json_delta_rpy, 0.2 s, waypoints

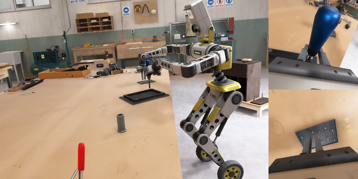R 413 -488 37, 0 0 -100, -100 -7 0, 13. L 458 -139 148, 22 -82 -52, -96 -27 0, 34. Base. Camera 937 1622 521, -19 -95 -26, -97 22 -8

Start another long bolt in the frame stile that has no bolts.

{"right": {"position": {"x": -0.1, "y": 0.0, "z": 0.1}}, "left": {"position": {"x": 0.0, "y": 0.0, "z": -1.1}, "rotation": {"roll": -0.3, "pitch": -0.1, "yaw": 0.0}, "grip": 0.22}, "base": {"forward": 0.0, "left": -0.1, "turn_left": 0.0}}
